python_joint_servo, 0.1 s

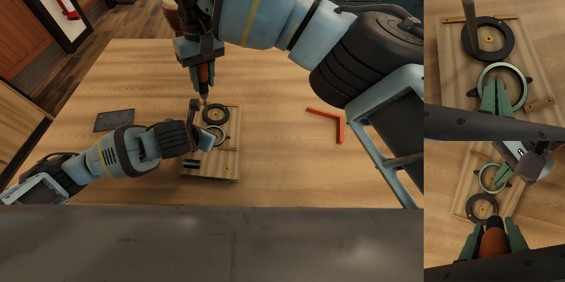R joints 125 -2 -81 58 -88 104 -148, 562 29 192, -8 -5 -100, -47 88 -1, 36. L joints 78 27 -68 124 24 -83 -130, 484 15 49, 58 -33 -75, -50 -87 1, 2. Torso joints 350. Base. Camera 199 0 475, 52 1 -86, 1 -100 0
right.servo_j([2.182, -0.040, -1.421, 1.008, -1.543, 1.819, -2.576])
right.gripper.move(0.036)
left.servo_j([1.357, 0.463, -1.184, 2.159, 0.426, -1.440, -2.268])
left.gripper.move(0.002)
torso.move(0.350)
base.move(0.000, 0.000, 0.000)

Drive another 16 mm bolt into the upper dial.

right.servo_j([2.185, -0.051, -1.426, 1.003, -1.555, 1.809, -2.731])
right.gripper.move(0.000)
left.servo_j([1.349, 0.463, -1.195, 2.131, 0.432, -1.438, -2.274])
left.gripper.move(0.000)
